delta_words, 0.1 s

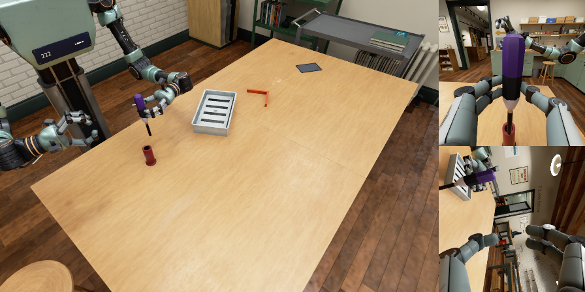R -389 513 582, 88 -4 48, 3 -99 -13, 40, tips 0 -29 129, 12 28 131, -12 28 131. L -299 616 781, -59 5 -80, -80 5 59, 24, tips 0 21 145, 12 -21 146, -12 -21 146. Base. Camera 877, -1 72 69, 100 1 0

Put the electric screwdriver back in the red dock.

R right 0 tipaway 0 open 1t500500500i500500500m500500500 L left 13 down 7 near 26 tipaway 1 ccw 1 tipleft 2 close 14t500477491i500518493m500518493 B500500500
